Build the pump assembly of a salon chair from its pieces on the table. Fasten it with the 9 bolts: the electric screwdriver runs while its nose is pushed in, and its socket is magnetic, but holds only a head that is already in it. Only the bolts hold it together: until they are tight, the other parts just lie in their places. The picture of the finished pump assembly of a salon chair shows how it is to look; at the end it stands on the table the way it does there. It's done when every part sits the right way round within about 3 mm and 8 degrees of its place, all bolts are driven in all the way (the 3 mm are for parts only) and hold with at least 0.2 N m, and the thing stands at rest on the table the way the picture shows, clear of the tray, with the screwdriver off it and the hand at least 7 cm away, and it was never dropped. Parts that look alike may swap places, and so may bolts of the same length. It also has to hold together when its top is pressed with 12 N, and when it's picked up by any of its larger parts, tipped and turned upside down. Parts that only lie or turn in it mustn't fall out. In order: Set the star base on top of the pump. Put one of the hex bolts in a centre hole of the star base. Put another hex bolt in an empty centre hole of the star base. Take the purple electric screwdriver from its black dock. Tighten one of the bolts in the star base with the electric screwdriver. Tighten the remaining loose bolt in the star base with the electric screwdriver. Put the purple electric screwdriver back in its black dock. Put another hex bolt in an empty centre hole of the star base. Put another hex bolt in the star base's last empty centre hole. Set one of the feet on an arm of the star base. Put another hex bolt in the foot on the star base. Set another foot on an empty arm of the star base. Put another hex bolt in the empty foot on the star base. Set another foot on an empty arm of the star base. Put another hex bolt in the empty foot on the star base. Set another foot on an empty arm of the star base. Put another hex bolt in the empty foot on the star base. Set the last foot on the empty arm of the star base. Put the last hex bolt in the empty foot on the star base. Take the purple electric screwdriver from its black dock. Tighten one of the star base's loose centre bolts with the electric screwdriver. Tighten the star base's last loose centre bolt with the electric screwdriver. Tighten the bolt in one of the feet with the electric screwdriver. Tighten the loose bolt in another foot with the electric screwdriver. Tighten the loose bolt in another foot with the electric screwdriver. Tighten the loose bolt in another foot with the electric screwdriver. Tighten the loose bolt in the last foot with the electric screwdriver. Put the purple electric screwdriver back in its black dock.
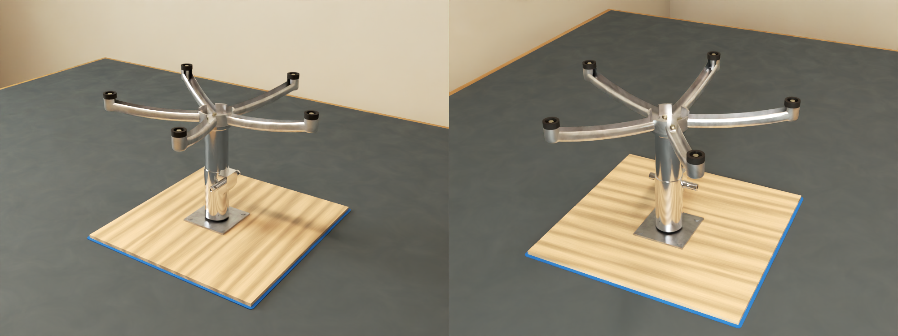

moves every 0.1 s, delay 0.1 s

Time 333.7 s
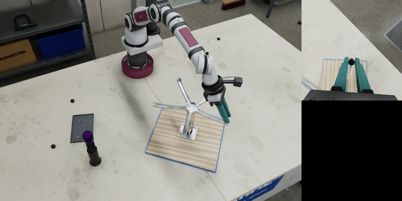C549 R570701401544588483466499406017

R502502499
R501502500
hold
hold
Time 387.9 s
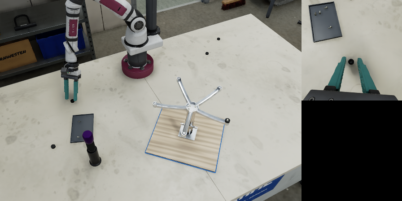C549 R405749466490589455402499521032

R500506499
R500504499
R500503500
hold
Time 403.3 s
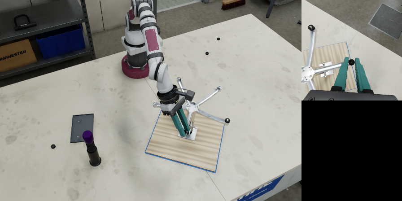C549 R530702386539587470441499419017

hold
hold
hold
hold
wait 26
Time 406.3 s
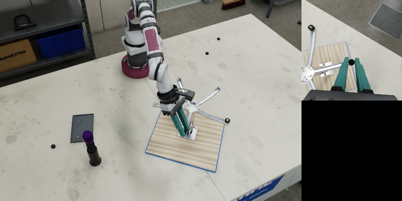C549 R530702386539587470441499419017

hold
hold
hold
hold
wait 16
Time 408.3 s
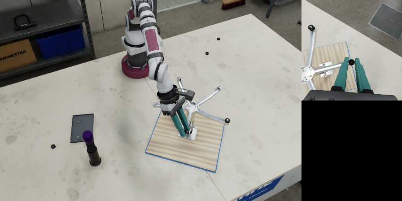C549 R530702386539587470441499419017

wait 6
R500500500500500501514
R500500500500500501510
R500500500500500500500
hold
hold
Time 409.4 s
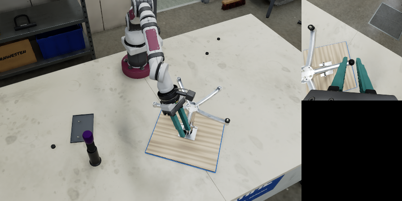C549 R530702386538588470441499419029

hold
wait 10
R499499501
R499497501
R497494502500498501500
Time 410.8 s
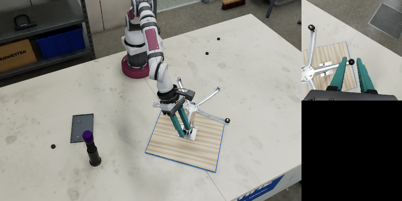C549 R530702387538588470441499419027

R494493503499495501500
R488494506498489502500
R482497509496483504500
R475502512495477506500
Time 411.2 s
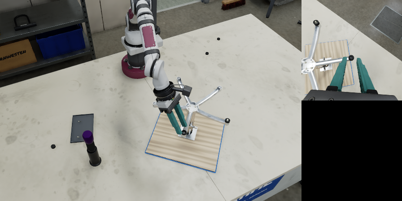C549 R526699389539588473451495413027

R471506514494472507500
R468508513493469508500
R466510512492469508491
R465511511492469508500
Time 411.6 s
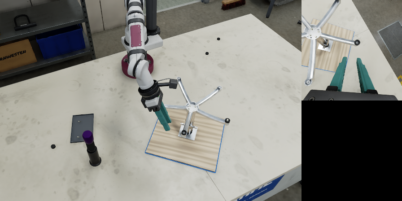C549 R514701394540589479490482402027

R464511511492469508500
R464513510492469508500
R465514509492469508500
R465515509493469507500
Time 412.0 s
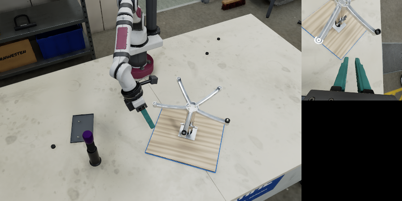C549 R499706398538591485536471412018

R465515510492469507500
R466515510492469507500
R466514509492469507500
R466514509492469507500
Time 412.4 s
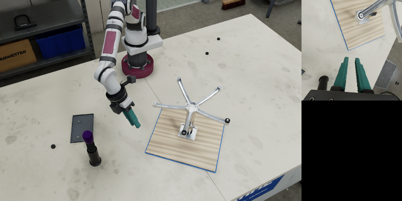C549 R484713402535593491574467441018

R466514509493469507500
R466514509493468507500
R466513509493468507500
R465513508493468506500
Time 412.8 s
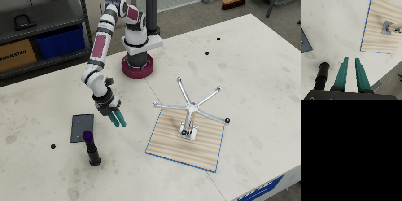C549 R470719406529595495594470485018

R465513507493469506500
R467514507494469506500
R468515507495468507500
R468515506495468507500
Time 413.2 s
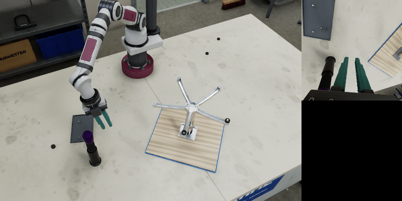C549 R455724409523597497592479532018

R469516506495468506500
R469516506496468506500
R469516506497468507500
R469515505497468507500
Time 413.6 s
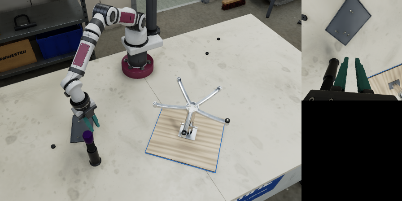C549 R442731412515599500568489572018

R469515504497468506500
R470515503497468506500
R471516503497468506500
R473516502498471506500
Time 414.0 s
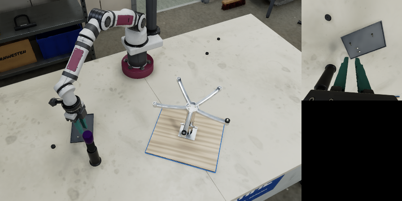C549 R429738414507600501528497596018

R477516501498475505500
R483517501499481503500
R489515501499488502500
R495512500499494502500
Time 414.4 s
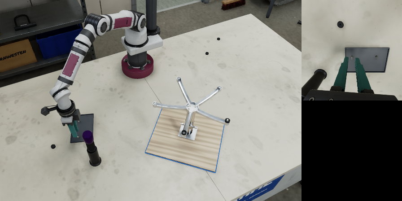C549 R420745415501600501495499600018

R498508500
R499504500
R500502500
hold
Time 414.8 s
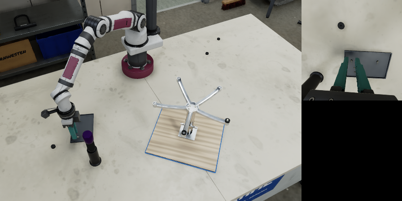C549 R419748415500600500492500600018

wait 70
R500500500500500500492
hold
hold
hold
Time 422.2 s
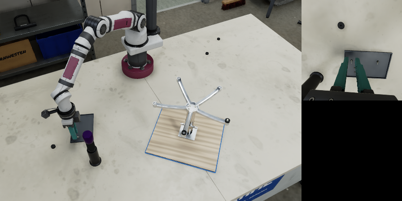C549 R419748415500600500492500600016

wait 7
R500501500
R500503500500499500500
R500505500500498500500
R500506500500497500500
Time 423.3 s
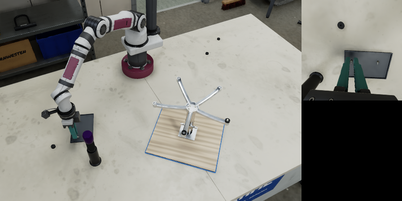C549 R419749415500600500491500600010

R500506500
R500506500500499500500
R500505500500499500500
R499503500
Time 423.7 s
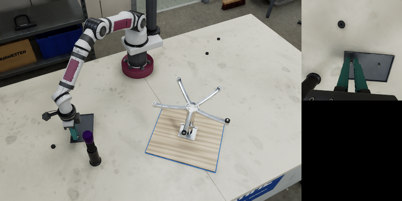C549 R419751415500600500488500599010

hold
R500500500
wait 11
R500500500500500500490
hold
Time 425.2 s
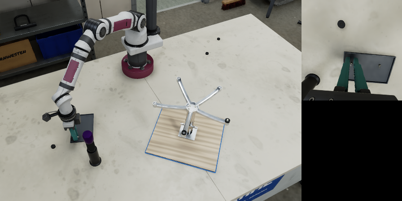C549 R419752415500600500488500599010

hold
hold
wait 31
R500498500
R501494499500500499500
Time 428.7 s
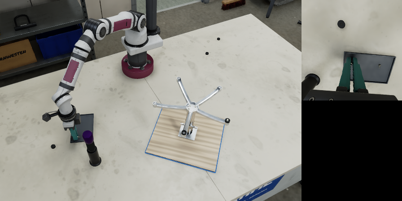C549 R419752415500600500488500599005

R504488498500502499500
R508482497500506498500
R514475495499511496500
R521470493499517493500
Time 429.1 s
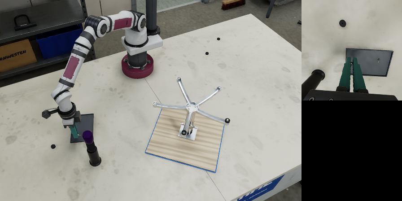C549 R421746414502600499494501600005

R527466491499522491500
R531466489500525490500
R533468489501526489500
R534471488502527488500
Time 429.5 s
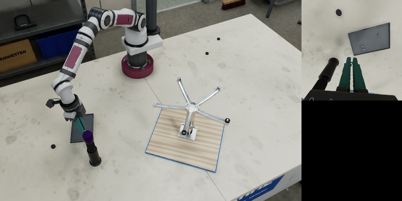C549 R433732409513599495527501596005

R534477488502528487500
R535482488503528486500
R537486487504528485500
R538488487505529485500
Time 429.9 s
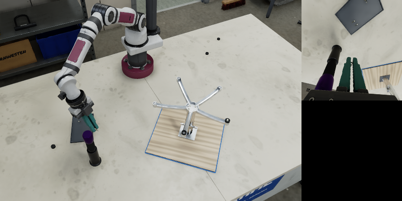C549 R447722404528596491562490578005

R538489487506529485500
R538488487508528484500
R536486487509527484500
R535486488509526484500
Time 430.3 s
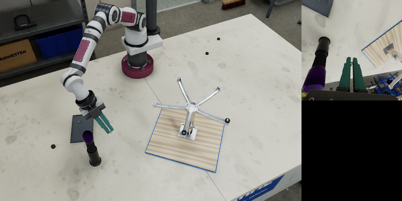C549 R463717399543589485583467545005

R535485488510526483500
R535485488511526483500
R534485488512525482500
R533487489513524482500
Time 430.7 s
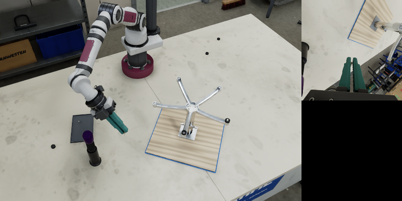C549 R478711394556580480583444506005

R532489490514523482500
R531491490514523481500
R530492490515522481500
R530492489516521481500
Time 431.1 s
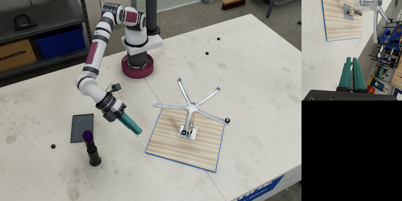C549 R491706389568569474561427467005

R529492489517520480500
R528491490517520480500
R526490490518519480500
R525490490518518480500
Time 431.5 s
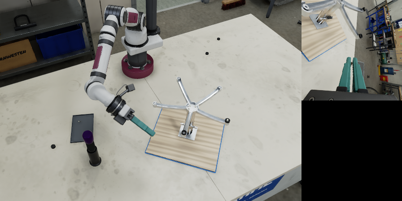C549 R503702385577556468526428436005

R525490491519516479500
R524490491519515479500
R524489491520515478500
R522489491520514478500
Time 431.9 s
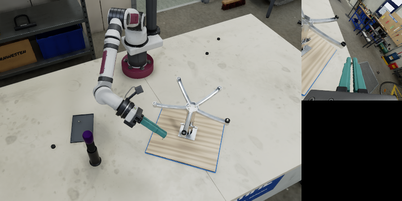C549 R514698381583541463489447416005

R520488492520513478500
R518489493519511480500
R515494496516509482500
R513498500513507485500
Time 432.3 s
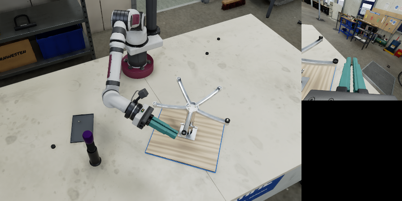C549 R522693378587527458462481410005

R510503503509505490500
R506506504505502495500
R503506504
R502504503
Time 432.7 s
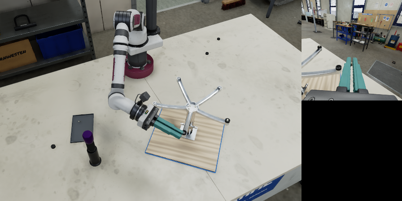C549 R526695379587520455455496411005

hold
hold
R500501500
hold
hold
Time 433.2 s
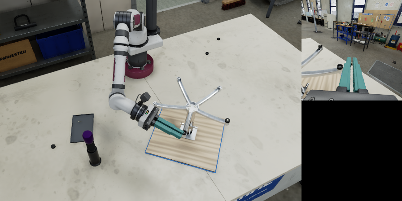C549 R526696380587520456455496411005

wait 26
R501500501
R501500503
R502500505
R504500508
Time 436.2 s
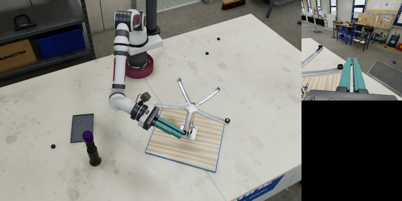C549 R526696380587520456455496411005

R505501511
R505501513
R505501512
R504502509
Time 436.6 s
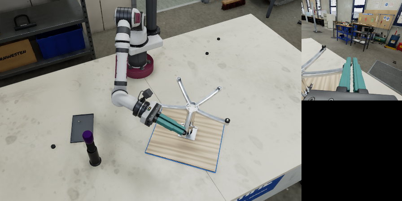C549 R528696385587520455455496411005

R502503505
R502503502
R501503501
R501502500
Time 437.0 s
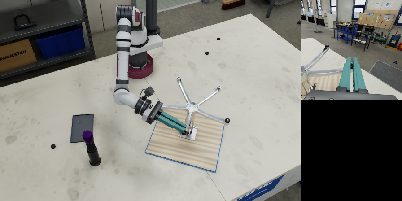C549 R529697387587520456455496411005

R501502499
hold
R501501500
hold
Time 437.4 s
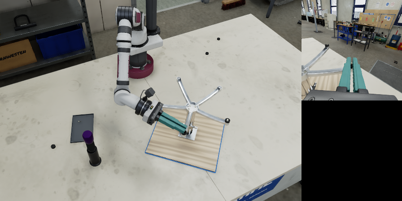C549 R530698387587520456456496411005

hold
hold
hold
R500501500
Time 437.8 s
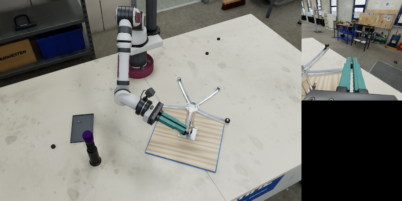C549 R530698387587520456455496411005

hold
hold
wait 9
R500501500
hold
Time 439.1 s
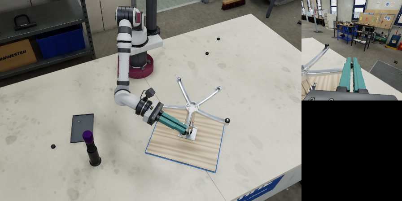C549 R530699387587521456455496411005

R500501500
R500502500
R500502500
R500502500
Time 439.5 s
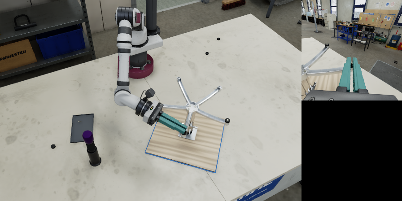C549 R530699387587520456455496411005

hold
hold
hold
hold
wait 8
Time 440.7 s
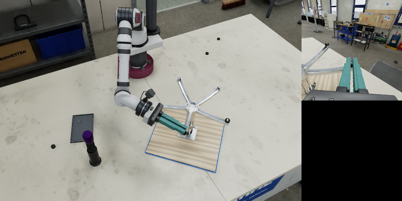C549 R530700387587520456455496411005

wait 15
R499501500
hold
hold
R499502501
R498502501
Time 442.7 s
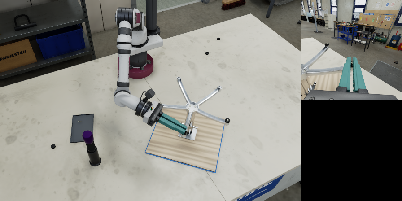C549 R530700387587520456456496410005

hold
hold
hold
hold
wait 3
